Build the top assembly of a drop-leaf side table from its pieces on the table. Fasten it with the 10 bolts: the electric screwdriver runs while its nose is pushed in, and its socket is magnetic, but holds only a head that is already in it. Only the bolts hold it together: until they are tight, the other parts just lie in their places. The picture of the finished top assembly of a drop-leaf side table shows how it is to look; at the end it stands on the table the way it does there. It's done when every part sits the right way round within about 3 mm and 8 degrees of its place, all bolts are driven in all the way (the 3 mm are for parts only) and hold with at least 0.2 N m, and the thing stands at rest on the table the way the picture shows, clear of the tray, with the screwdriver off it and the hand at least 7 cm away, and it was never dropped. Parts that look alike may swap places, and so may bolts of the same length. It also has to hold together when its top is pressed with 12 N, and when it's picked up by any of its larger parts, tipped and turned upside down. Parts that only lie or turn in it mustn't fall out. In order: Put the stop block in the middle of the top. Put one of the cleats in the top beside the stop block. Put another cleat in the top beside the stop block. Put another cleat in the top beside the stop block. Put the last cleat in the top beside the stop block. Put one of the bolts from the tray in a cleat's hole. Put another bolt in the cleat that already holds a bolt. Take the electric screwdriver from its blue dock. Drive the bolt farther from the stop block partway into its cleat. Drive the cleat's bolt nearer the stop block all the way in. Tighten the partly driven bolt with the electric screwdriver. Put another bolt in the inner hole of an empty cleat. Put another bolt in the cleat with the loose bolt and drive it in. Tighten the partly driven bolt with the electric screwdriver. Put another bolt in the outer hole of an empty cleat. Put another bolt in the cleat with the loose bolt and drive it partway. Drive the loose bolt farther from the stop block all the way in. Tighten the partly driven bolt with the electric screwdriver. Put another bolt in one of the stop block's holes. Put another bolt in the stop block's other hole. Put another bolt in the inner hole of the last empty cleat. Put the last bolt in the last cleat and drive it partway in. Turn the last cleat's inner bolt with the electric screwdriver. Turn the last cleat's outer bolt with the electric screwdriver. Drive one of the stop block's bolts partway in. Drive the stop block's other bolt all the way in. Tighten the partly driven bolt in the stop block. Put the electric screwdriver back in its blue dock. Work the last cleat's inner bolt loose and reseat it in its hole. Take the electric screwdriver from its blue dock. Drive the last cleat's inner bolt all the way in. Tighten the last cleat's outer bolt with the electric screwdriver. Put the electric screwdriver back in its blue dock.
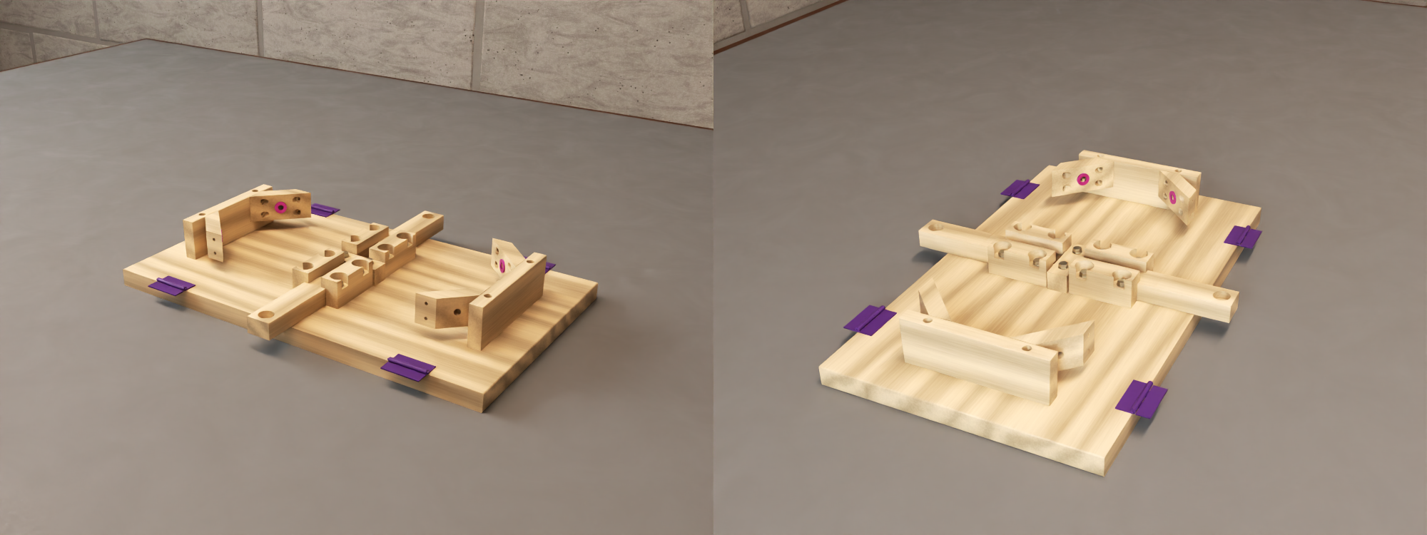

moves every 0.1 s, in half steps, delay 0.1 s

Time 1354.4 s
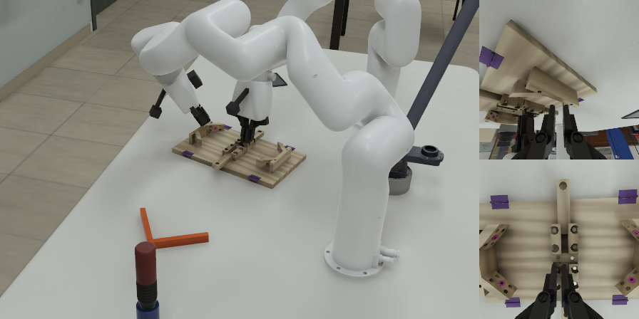C531 R514711634490598483418501557006e591586677 L484706649553584514478498598011e520620566

hold
hold
hold
hold
hold
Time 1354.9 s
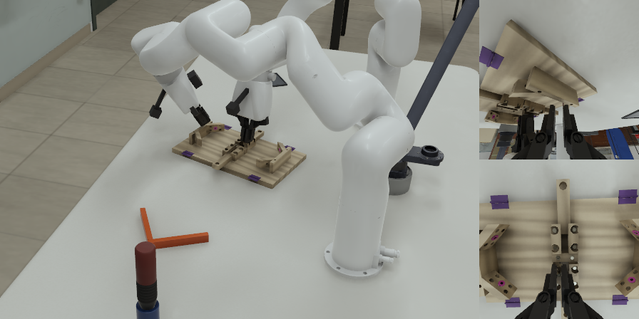C531 R514711634490598483418501557006e591586677 L484706649553584514478498598011e520620566

hold
hold
hold
hold
hold
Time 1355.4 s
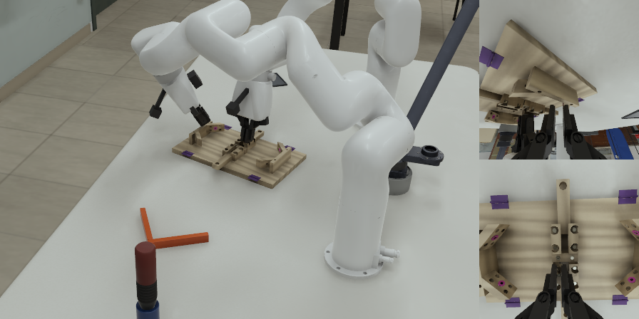C531 R514711634490598483418501557006e591586677 L484706649553584514478498598011e520620566

hold
hold
hold
hold
hold
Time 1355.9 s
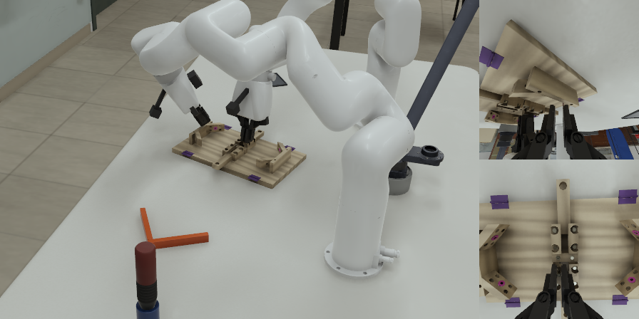C531 R514711634490598483418501557006e591586677 L484706649553584514478498598011e520620566

hold
hold
hold
hold
hold
